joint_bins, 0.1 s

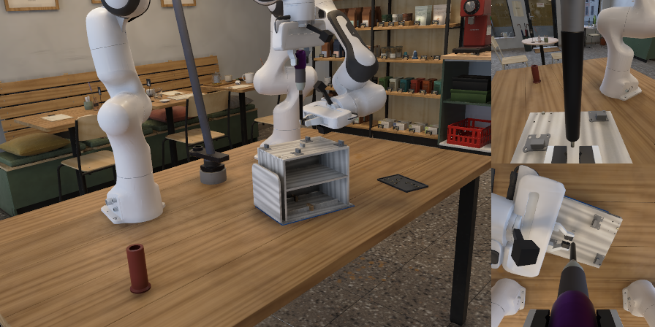R joints 40 -7 5 108 1 79 44, 432 10 1217, 0 0 -100, 1 -100 0, 36. L joints 38 8 -19 136 85 85 36, 436 26 1031, -34 -93 -16, -94 34 0, 10. Camera 1324 -1063 1343, -70 65 -30, 69 72 -6

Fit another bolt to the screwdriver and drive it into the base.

128 128 129 127 128 129 129 85 123 129 124 126 121 134 128 31
